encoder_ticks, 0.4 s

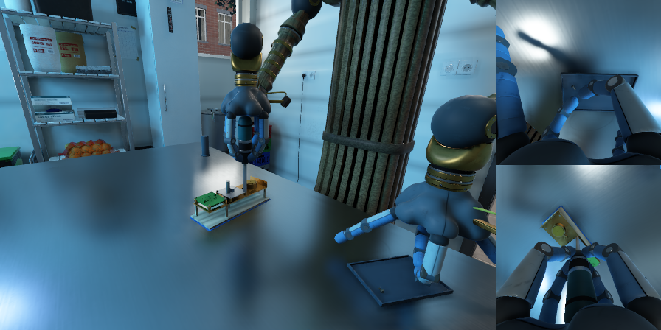R joints 17 29 -59 102 28 -114 35, 583 22 172, 2 2 -100, 96 28 2, 24, tips 0 -21 178, 21 1 178, -1 23 178, -22 -1 177. L joints 96 49 -116 106 43 -82 -135, 471 436 19, 0 0 -100, 93 36 0, 8, tips 0 14 163, 146 0 158, 0 -14 163, -146 0 158. Torso joints 474. Base. Camera 945 519 345, -57 -76 -32, -80 60 1
2244,2383,1372,3211,2364,753,2445,24,0,-21,178,21,1,178,-1,23,178,-22,-1,177,3136,2610,732,3259,2542,1111,512,8,0,14,163,146,0,158,0,-14,163,-146,0,158,474,0,0,2048

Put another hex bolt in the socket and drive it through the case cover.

2239,2387,1372,3209,2364,745,2449,9,1,7,159,-18,3,148,-3,-16,149,15,-1,150,3124,2640,717,3256,2564,1138,468,8,0,14,163,145,0,158,0,-14,163,-146,0,157,473,0,0,2048
